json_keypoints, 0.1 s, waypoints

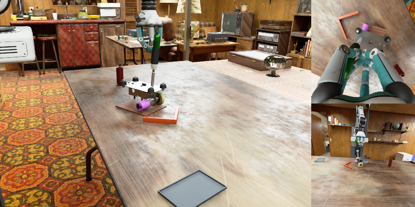R 593 68 266, -1 -5 -100, 18 98 -5, 8, tips 0 -20 145, 2 -8 140, 5 0 137, 2 12 143, -6 4 140. Base. Camera 171 -961 437, 38 86 -35, 92 -40 0
{"arm": {"points": [594.8, 73.9, 385.9, 590.7, 54.4, 266.8, 595.9, 82.3, 265.4], "thumb": [0.0, -19.7, 145.4], "index": [1.6, -8.4, 139.6], "middle": [4.5, 0.5, 137.4], "ring": [1.8, 12.3, 143.0], "little": [-6.0, 3.6, 139.7]}, "base": [0.0, 0.0, 0.000]}

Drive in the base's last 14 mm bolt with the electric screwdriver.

{"arm": {"points": [595.2, 72.6, 386.3, 592.1, 57.1, 266.9, 595.8, 76.7, 265.9], "thumb": [0.0, -5.4, 137.3], "index": [-5.3, 1.5, 133.2], "middle": [-2.2, -2.5, 133.9], "ring": [4.3, -6.1, 132.0], "little": [5.6, 1.2, 132.9]}, "base": [-0.1, -0.3, 0.000]}
